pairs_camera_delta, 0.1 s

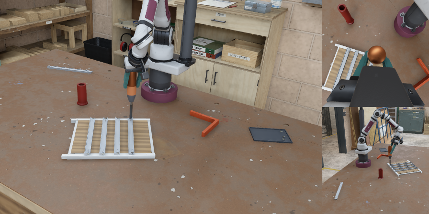R -111 -85 1296, -21 55 81, 95 -9 31, 37. Camera 690, 6 -89 -46

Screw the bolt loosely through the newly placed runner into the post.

position x=-2 y=+0 z=+1 rotation rx=+0.6 ry=+0.1 rz=+0.0 grip=-37
